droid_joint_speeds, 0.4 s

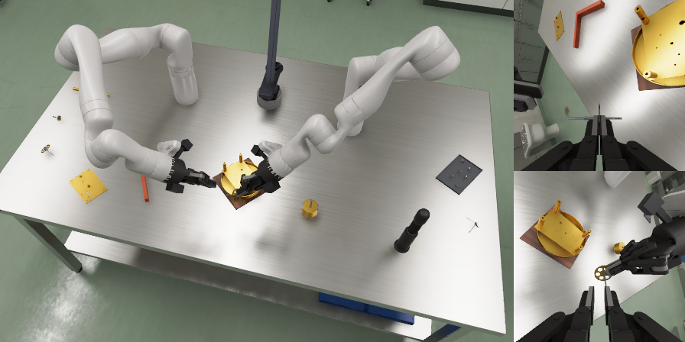R joints -15 60 -57 65 2 74 151, 560 -52 221, -30 64 -71, 19 77 61, 13. L joints -23 44 -55 113 6 8 125, 529 47 169, 28 -63 -72, -48 56 -67, 1. Camera 1139 258 1235, -54 -15 -83, -25 97 -1

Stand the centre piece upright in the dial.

[0.00, 0.00, 0.00, 0.00, 0.00, 0.00, 0.00, 0.85, 0.08, -0.06, 0.01, 0.07, 0.18, -0.14, 0.15, 1.00]
